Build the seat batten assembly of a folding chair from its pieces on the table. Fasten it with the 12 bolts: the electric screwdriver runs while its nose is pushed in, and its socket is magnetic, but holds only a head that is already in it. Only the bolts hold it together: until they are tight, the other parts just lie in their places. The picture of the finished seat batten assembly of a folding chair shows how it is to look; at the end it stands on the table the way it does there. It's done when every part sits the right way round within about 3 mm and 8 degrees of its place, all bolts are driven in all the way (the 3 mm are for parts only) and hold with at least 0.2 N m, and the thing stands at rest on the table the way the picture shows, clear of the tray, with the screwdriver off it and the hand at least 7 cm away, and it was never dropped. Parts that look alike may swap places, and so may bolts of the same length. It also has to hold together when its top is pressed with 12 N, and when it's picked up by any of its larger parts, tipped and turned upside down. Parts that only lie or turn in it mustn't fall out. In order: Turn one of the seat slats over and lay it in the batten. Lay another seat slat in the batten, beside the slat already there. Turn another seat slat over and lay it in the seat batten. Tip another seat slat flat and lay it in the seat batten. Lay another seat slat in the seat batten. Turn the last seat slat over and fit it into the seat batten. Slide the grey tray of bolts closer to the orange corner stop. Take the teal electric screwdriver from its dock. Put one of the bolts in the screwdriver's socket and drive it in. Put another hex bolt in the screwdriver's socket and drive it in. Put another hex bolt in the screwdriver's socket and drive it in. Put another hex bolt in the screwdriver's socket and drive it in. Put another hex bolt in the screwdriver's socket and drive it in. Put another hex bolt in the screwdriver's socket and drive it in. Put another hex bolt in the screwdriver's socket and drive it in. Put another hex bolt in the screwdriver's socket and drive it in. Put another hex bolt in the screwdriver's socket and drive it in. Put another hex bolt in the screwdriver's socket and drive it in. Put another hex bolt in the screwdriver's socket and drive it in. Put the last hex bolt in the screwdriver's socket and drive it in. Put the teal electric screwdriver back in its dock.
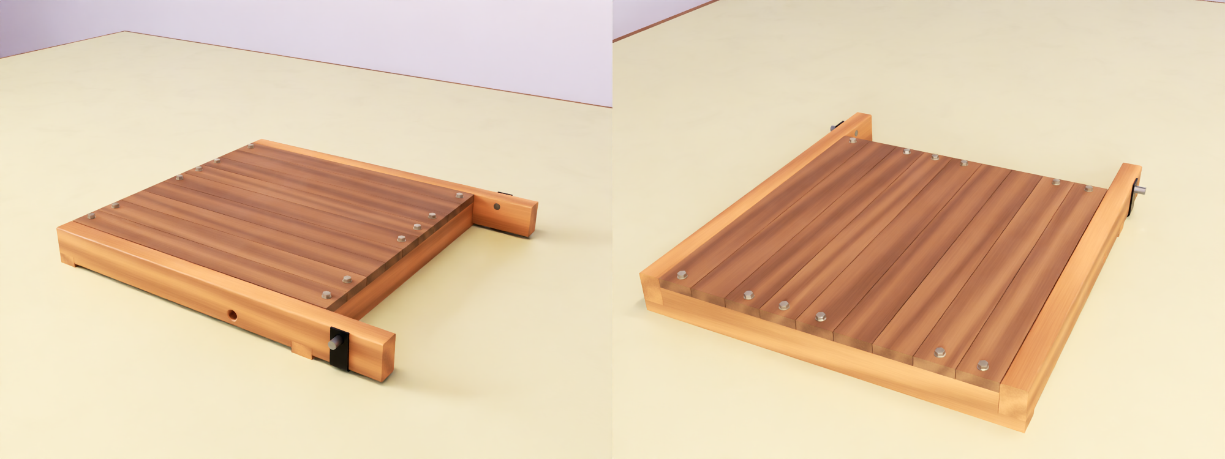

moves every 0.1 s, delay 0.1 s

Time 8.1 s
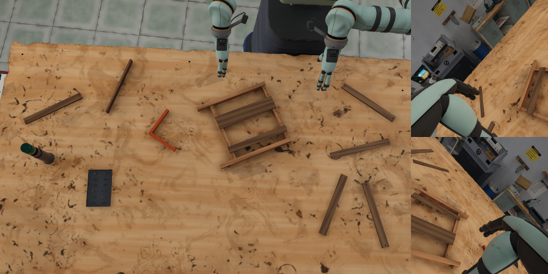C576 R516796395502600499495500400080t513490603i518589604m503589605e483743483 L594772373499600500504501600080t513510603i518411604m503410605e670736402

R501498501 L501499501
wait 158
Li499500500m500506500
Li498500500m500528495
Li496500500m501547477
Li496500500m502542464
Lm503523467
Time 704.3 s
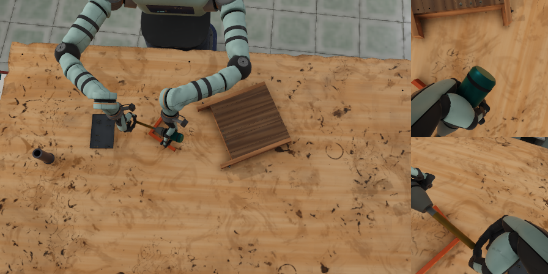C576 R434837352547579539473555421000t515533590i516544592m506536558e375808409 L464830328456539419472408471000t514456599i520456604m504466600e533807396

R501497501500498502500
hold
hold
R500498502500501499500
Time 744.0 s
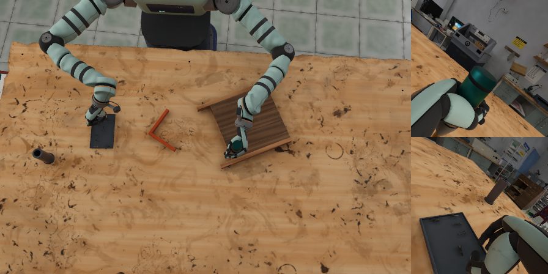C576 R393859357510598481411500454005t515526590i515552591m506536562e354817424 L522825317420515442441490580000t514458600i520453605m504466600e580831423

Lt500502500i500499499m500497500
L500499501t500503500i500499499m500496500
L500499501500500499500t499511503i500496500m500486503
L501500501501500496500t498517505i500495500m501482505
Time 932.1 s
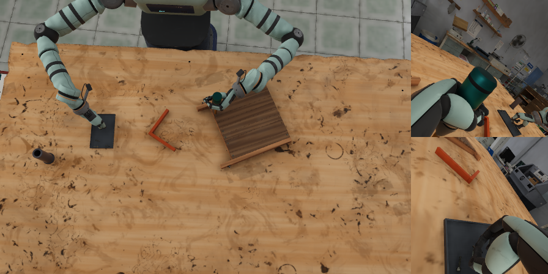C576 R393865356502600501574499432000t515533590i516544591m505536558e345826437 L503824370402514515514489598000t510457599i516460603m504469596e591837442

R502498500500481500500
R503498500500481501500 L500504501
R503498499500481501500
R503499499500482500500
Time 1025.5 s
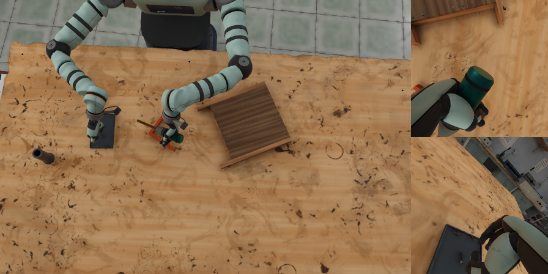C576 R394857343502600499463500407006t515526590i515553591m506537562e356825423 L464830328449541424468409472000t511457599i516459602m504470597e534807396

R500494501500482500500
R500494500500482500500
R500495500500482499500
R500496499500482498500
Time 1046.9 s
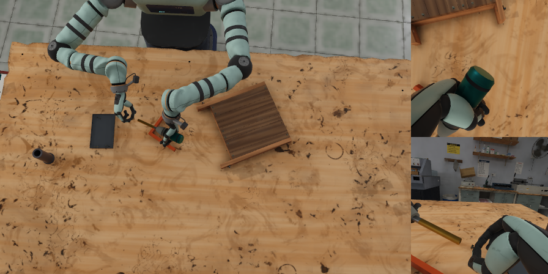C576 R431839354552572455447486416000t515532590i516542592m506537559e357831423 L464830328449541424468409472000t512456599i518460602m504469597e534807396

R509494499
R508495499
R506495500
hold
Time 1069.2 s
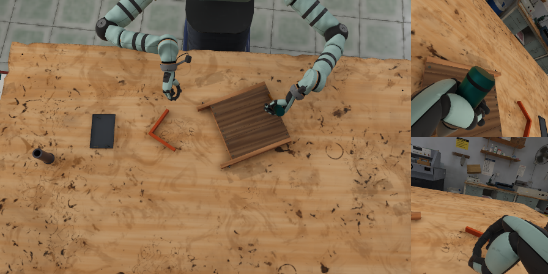C576 R474841377543580458447485417000t515533590i516542591m506537559e403827446 L560830364401514500490430570000t512456599i519460602m504469598e634830444

hold
hold
hold
hold
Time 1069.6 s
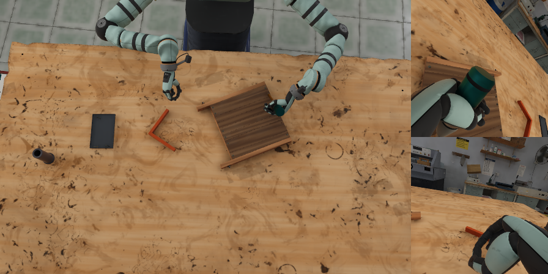C576 R474841377543580458447485417000t515533590i516542591m506537559e403827446 L560830364401514500490430570000t512456599i519460602m504469598e634830444

hold
hold
hold
Lt506489494
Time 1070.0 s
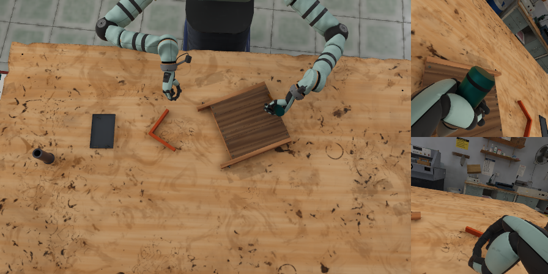C576 R474841377543580458447485417000t515533590i516542591m506537559e403827446 L560830364401514500490430570000t512456599i519460602m504469598e634830444

hold
hold
hold
hold
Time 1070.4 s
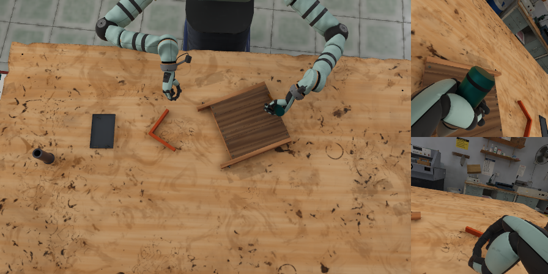C576 R474841377543580458447485417000t515533590i516542591m506537559e403827446 L560830364401514500490430570000t512455598i519460602m504469598e634830444

Lm500503498
hold
hold
Lt506490495
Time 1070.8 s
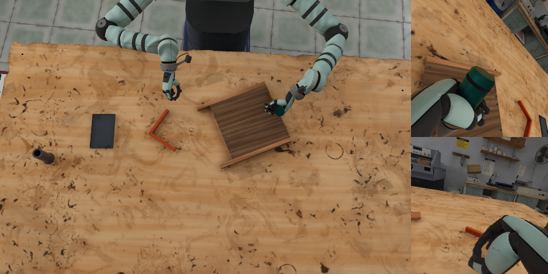C576 R474841377543580458447485417000t515533590i516542591m506537559e403827446 L560830364401514500490430570000t512455598i519460602m504469597e634830444

hold
hold
L499499503499500500500
L499496507495500500500
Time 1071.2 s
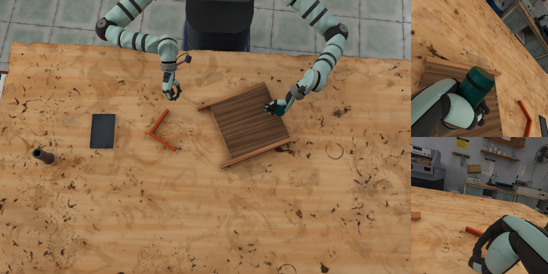C576 R474841377543580458447485417000t515533590i516542591m506537559e403827446 L560830364401514501490430571000t512455598i519460602m504469597e634830444

L498492512491499499500
L498490517487499499500
L498488521484500499500
L498488522483500499500
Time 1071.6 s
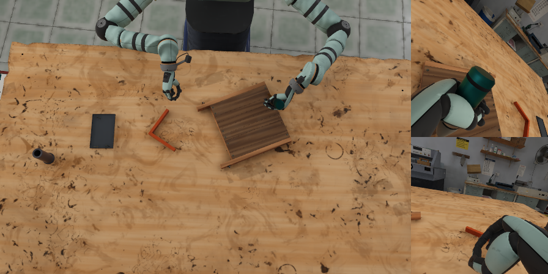C576 R474841377543580458447485417000t515533590i516542591m506537559e403827446 L559826371401516497489445583000t512455598i519460602m504469597e639831450

L498490522483500499500
L498492523483500499500
L498494524483500499500
L497496525483500499500
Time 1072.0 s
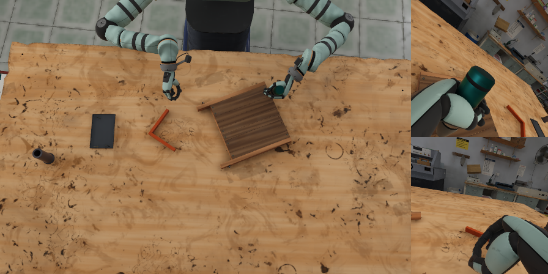C576 R474841377543580458447485416000t515533590i516542591m506537559e403827446 L559823380402517493488469594000t512455598i519460602m504469597e644832459

L497495524484501499500
L497496520487501499500
L497499515490500499500
L498500509494500500500
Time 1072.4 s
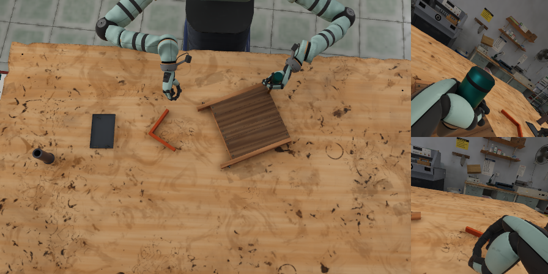C576 R474841377543580458447485417000t515533590i516542591m506537559e403827446 L558823388402517489487489599000t512455598i519460602m504469597e646836467

L499499505497501500500
hold
L499498502
hold
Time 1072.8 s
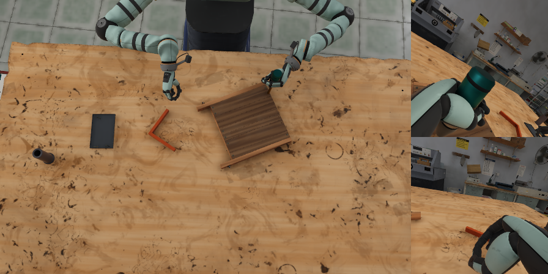C576 R474841377543580458447485417000t515533590i516542591m506537559e403827446 L558823389402516490488492599000t512455598i519460602m504469597e646837468

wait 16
L500500502
L500502502
L499504501
L500505500
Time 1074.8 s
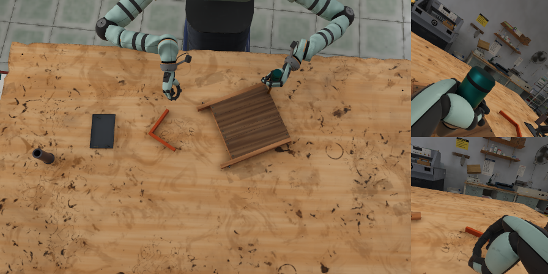C576 R474841377543580458447485417000t515533590i516542591m506537559e403827446 L558823390402516490488492599000t512455598i519460602m504469597e646837468

hold
hold
L500502501
hold
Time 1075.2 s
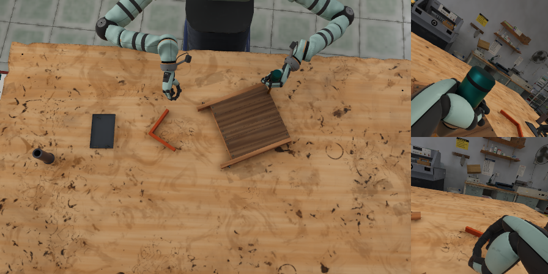C576 R474841377543580458447485417000t515533590i516542591m506537559e403827446 L558824389402517490488493599000t512455598i519460602m504469597e646837468

L500503500
hold
L500503501
hold
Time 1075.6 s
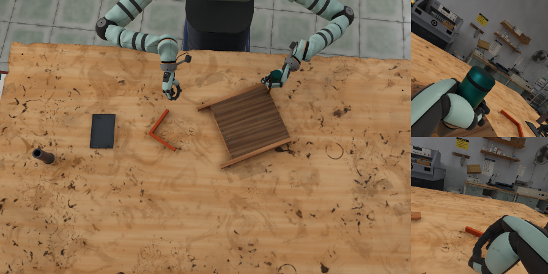C576 R474841377543580458447485417000t515533590i516542591m506537559e403827446 L557824389402517490488493599000t512455598i519460602m504469597e646837468

hold
hold
L500503501
hold
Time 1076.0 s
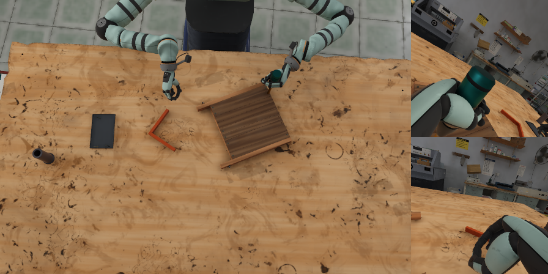C576 R474841377543580458447485417000t515533590i516542591m506537559e403827446 L557825389402518490488493599000t512455598i519460602m504469597e646837468

hold
hold
L501503501
L501504501i497511494
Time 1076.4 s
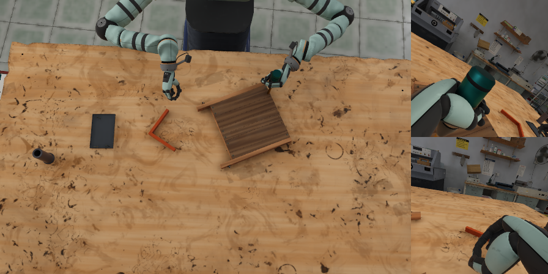C576 R474841377543580458447485417000t515533590i516542591m506537559e403827446 L558825389402518490488493599000t512455598i519460602m504469597e646837468

hold
L500504500
Li497510495
L500504500
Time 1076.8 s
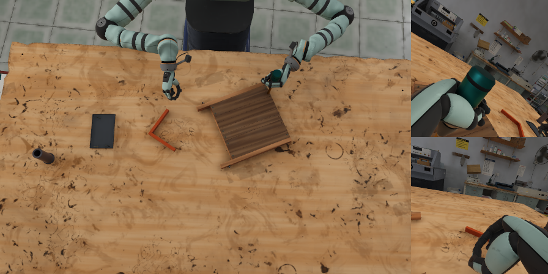C576 R474841378543580458447485417000t515533590i516542591m506537559e403827446 L558825389402518490488493599000t513455598i520460602m504469597e646837468

hold
Li498511494m500502499
hold
hold
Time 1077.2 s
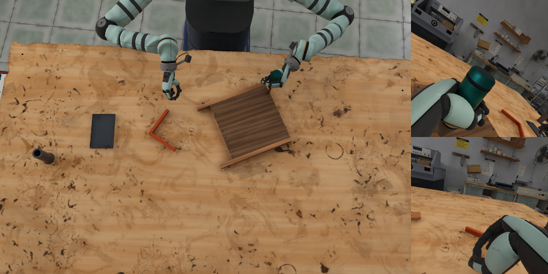C576 R474841378543580458447485417000t515533590i516542591m506537559e403827446 L558825389402518490488493599000t512455598i518460602m504469597e646838468

hold
hold
hold
L500504501
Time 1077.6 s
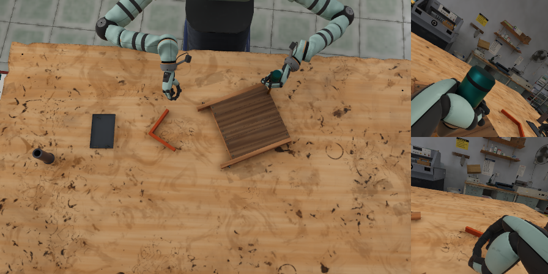C576 R474841377543580458447485417000t515533590i516542591m506537559e403827446 L558825389402518490488493599000t512455598i519460602m504469597e646838468

hold
hold
L500504500
hold
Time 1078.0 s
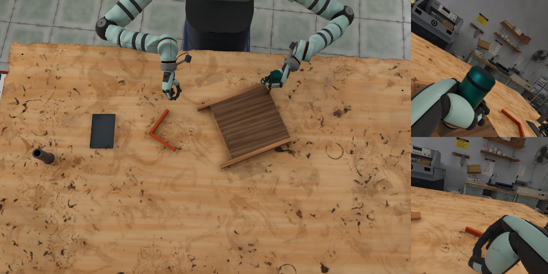C576 R474841378543580458447485417000t515533590i516542591m506537559e403827446 L558825389402518490488493599000t512455598i519460602m504469597e646838468

L500504500
hold
Li498510495
L500504500
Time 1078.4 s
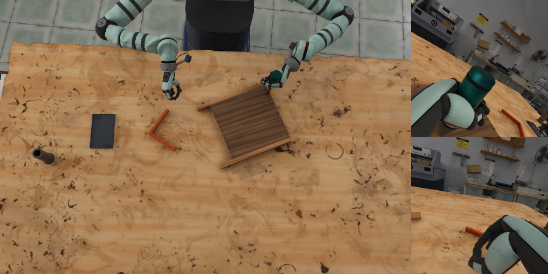C576 R474841378543580458447485417000t515533590i516542591m506537559e403827446 L557826389402518490488493599000t512455598i519460602m504469597e646838468

hold
L500504501
Lt507489495
hold
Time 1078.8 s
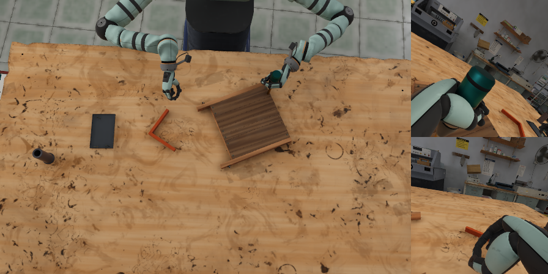C576 R474841378543580458447485417000t515533590i516542591m506537559e403827446 L557826389402518490488493599000t511456599i517460602m504469597e646838468

hold
hold
hold
hold
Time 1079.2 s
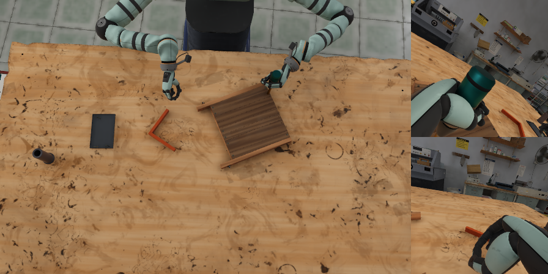C576 R474841378543580458447485417000t515533590i516542591m506537559e403827446 L557826389402518490488493599000t511456599i517460602m504469597e646838468

hold
hold
hold
hold
hold
hold
hold
hold
Lt508488494
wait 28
R498499501501500501500 L500502500
R494499503502501501500 L500499500502499501500
R488499505504503502500 L498498496505499499500
R482500507507504504500 L494499490510500497500
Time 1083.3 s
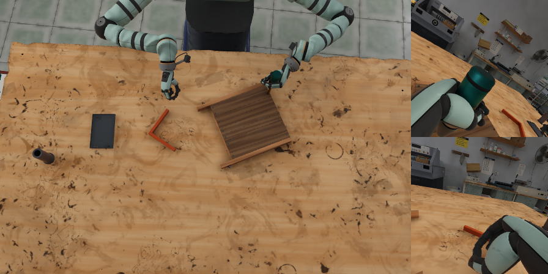C576 R471841379541582460445487417000t515533590i516542591m506537559e402825447 L557825388402519490488490599000t511456599i517460602m504469597e645836466

R474501509509505506500 L492501485514500494500
R468502511511506507500 L491504483516500492500
R465502512512507508500 L490506482517499491500
R464502512512507508500 L490507483517499491500
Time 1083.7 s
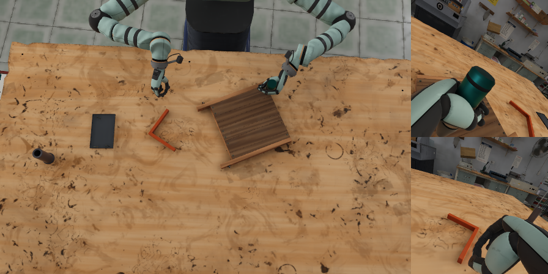C576 R458842383529591471439494421000t515533590i516542591m506537559e397818452 L553827381405532496485470594000t511456599i517460602m504469597e642828454

R467503510512507507500 L490508484517500491500i499510495
R473503508510506506500 L490510484517500490500t509488494
R480502506507504505500 L492508486515499491500i499509496
R487501505504502504500 L494504491511499494500i498507496
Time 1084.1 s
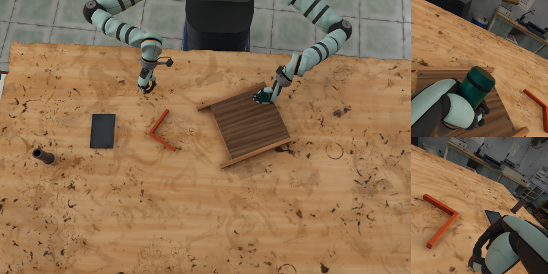C576 R445844387518597483433499426000t515533590i516542591m506537559e394812456 L549832373410544505480450584000t513456598i519460602m504469598e634823442

R494500504502501502500 L496498495506499496500i498508496
R498499503 L498492498503499498500
L497488498503496500500
L494485496504490502500m499503498
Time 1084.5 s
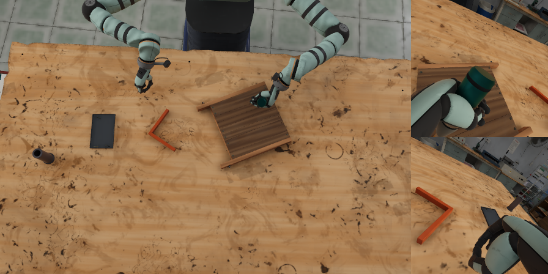C576 R443845388517597484432500426000t515533590i516542591m506537559e393811457 L547830371411546506476444580000t513455598i520460602m504469598e631820438

L491484495505486504500
L490483494506485504500i497508497
L490483493507484504500m500504498
L490483493507483505500t506489495i497509496
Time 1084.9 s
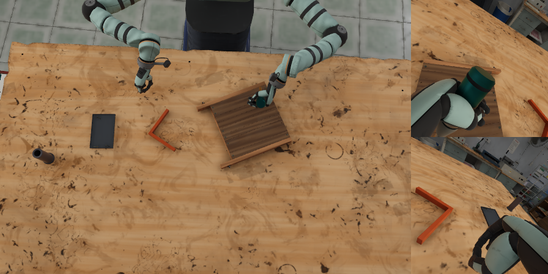C576 R443845388517597484432500426000t515533590i516542591m506537559e393812457 L543823367409540489464435567000t512456599i518459603m504469597e627817433

L490484493507483505500t507489494i498510494m500503498
L489486493507483505500t508488494i499511494
L487488493507483505500m500502499
L486492492507484505500i497507497
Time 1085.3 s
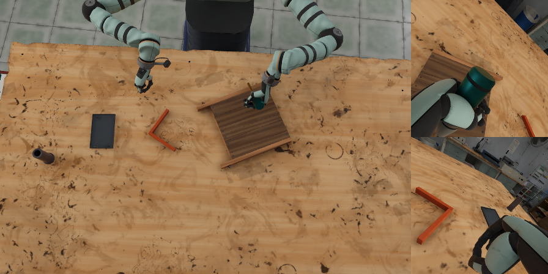C576 R443845388517597484432500426000t515533590i516542591m506537559e393812457 L538817363411534470455425548000t513455598i520460602m504469597e620814428

L485496490507484505500i497506497
L484497489507483505500i498508496
L484498490508483504500i498510495
R500498501 L484498490508484504500i497508496
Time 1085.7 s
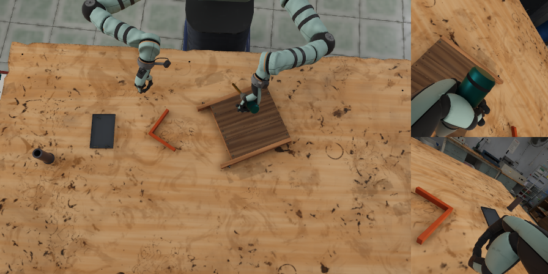C576 R443845388517597484432500426000t515533590i516542591m506537559e393812457 L531817357419532452451417527000t514455598i521460602m504469598e611812422

L485499490507484505500t505489495i496504499m499503498
L485501491507483505500i497507497
L486504492507483505500i499511495e473503490
L487509493507484505500
